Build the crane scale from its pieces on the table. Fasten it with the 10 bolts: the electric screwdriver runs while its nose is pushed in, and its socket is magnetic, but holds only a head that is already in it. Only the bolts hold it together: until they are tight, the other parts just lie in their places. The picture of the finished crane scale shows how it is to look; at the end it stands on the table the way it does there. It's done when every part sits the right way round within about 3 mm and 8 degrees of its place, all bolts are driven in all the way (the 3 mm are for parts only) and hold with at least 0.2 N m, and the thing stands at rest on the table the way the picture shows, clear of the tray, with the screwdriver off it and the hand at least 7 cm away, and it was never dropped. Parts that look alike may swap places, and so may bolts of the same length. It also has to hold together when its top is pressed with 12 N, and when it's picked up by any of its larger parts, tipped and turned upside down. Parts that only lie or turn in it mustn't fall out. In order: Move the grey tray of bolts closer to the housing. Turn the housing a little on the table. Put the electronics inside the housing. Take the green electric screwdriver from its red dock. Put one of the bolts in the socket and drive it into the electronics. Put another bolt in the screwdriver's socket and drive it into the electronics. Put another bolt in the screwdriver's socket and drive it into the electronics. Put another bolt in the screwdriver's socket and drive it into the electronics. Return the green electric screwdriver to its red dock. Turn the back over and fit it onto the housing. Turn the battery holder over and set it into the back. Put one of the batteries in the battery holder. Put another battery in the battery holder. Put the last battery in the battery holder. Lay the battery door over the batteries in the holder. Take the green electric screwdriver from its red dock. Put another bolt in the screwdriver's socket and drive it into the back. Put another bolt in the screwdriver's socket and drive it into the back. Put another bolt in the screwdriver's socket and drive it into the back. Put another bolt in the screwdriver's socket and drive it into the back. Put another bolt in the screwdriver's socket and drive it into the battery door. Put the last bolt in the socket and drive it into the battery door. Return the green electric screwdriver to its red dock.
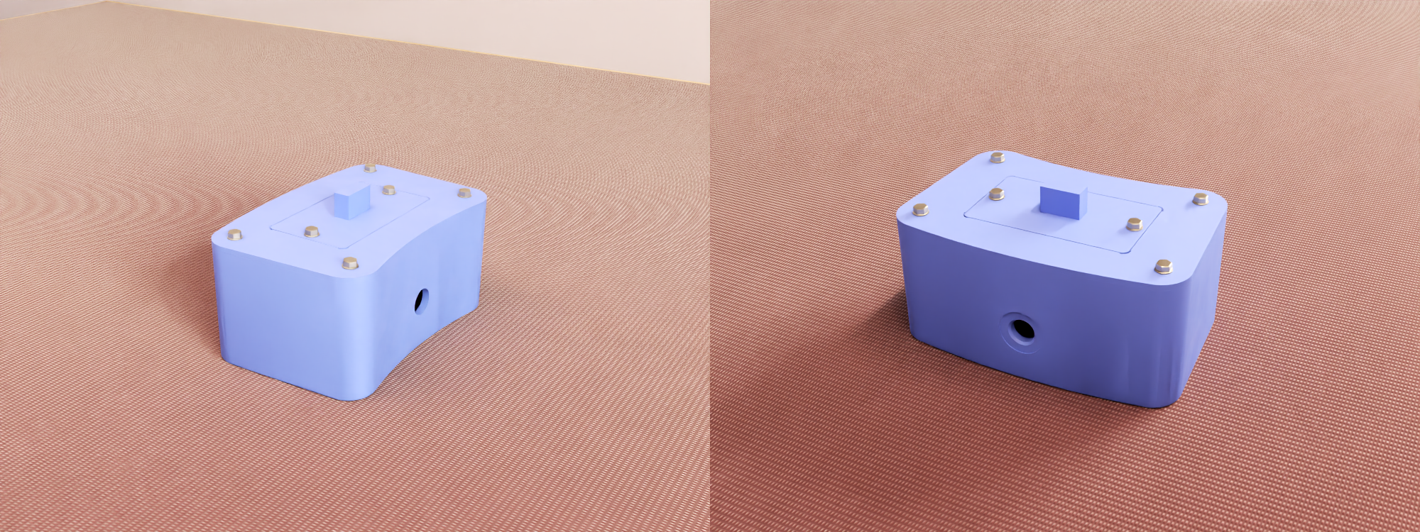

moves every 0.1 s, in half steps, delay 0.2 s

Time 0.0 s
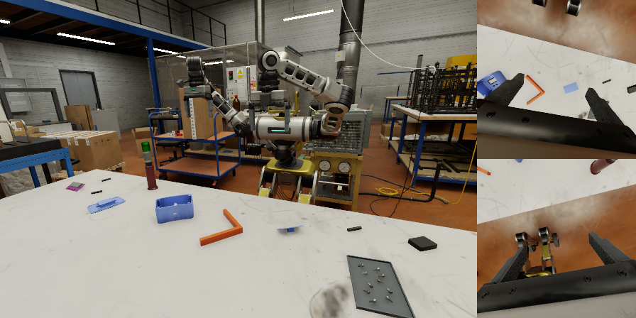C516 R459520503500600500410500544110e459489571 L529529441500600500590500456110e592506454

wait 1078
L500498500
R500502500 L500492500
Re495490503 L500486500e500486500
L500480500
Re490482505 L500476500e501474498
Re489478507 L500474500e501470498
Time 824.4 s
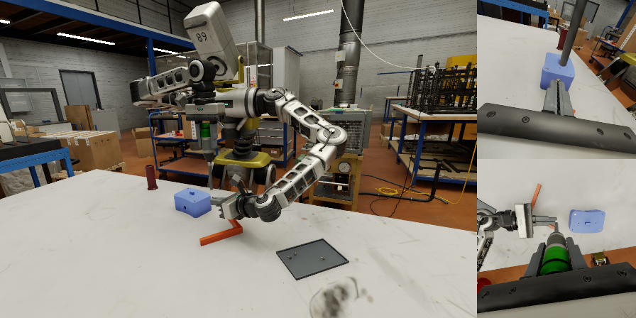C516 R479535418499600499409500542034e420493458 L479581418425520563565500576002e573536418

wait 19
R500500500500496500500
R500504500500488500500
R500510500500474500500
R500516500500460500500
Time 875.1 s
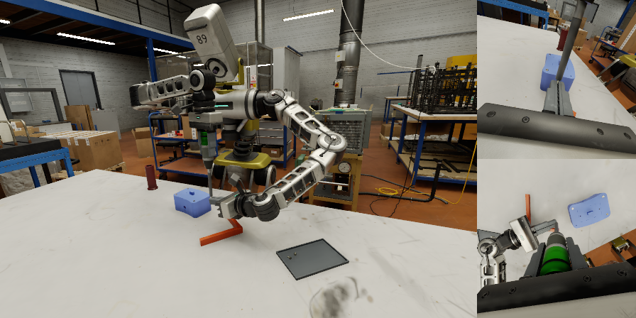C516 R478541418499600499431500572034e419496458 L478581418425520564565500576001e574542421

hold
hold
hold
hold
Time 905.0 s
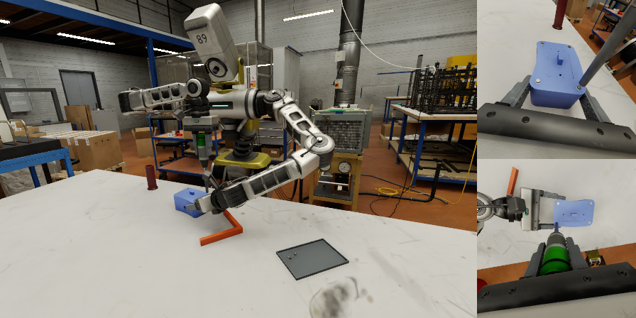C516 R472543436500600499409500542034e406499463 L464590433437543565572500569081e563542416

R498492499
hold
hold
L501498498
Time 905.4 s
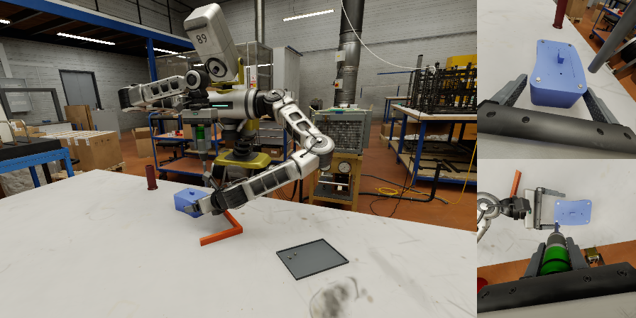C516 R472540435500600499409500542034e406498463 L464591433437543565572500569100e563542416

L504496495
L514488486
L525478474
L534470466498496499500
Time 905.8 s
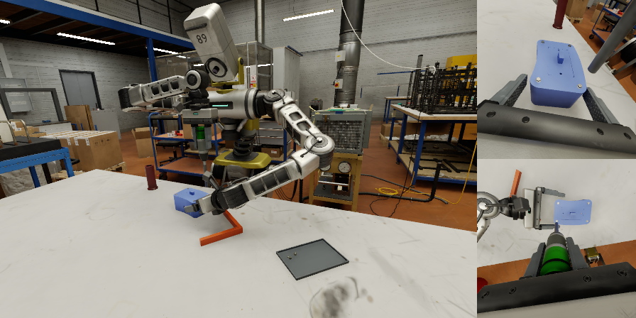C516 R472540435500600499409500542034e406498463 L465590432437542565572500569100e564541416

L539470460498494496460
L545478454495484490460
L548490449490468484460
L553498448488456477460
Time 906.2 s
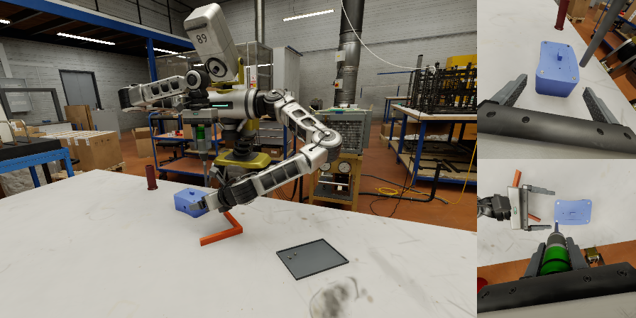C516 R472540435500600499409500542034e406498463 L472584424436545562569499572073e572535417

L557504446486450473460
L558506441485448471481
L561508441486446470500
L562508443492446469500
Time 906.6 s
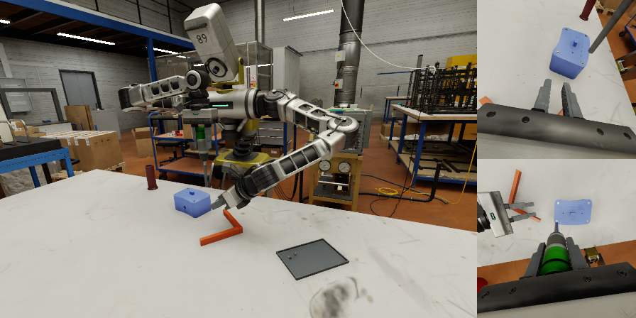C516 R472540435500600499409500542034e406498463 L484584413429562535542497591011e586525422

L564508447496446468500
L564506447499446467500
L565506448504444467500
L568506448507444467500e507480504
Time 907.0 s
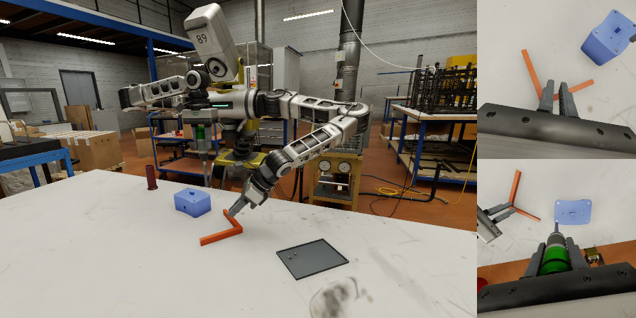C516 R472540435500600499409500542034e406498463 L497585401438578504503498600011e594517426

L568504448507446467500
L570502449509446468500
L571504453513444469500
L572504456518444473500
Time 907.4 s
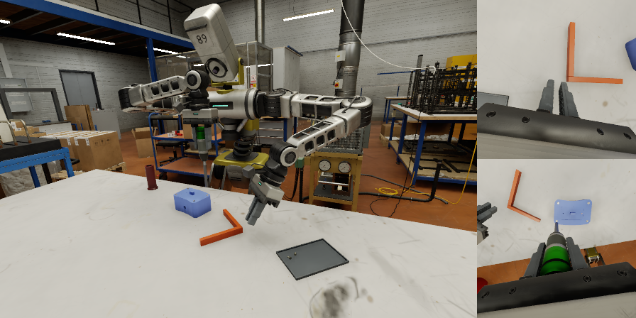C516 R472540435500600499409500542034e406498463 L511586389461591487463497593011e595514427

L570504457522446474500
L568504458524448475500
L563504459522448477500
L553512469518456481500
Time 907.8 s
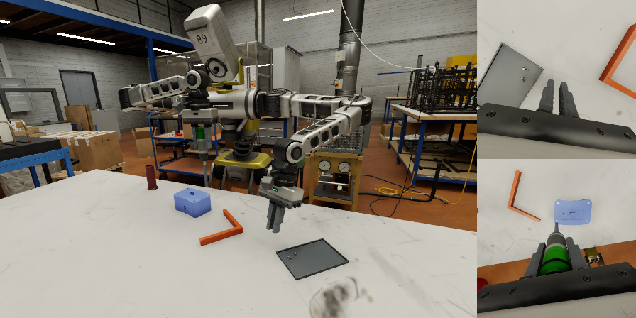C516 R472540435500600499409500542034e406498463 L527587380485598489429497570011e592514424

L538524477514468486500
L522530487508480491500
L509526492504492495500
L503514497
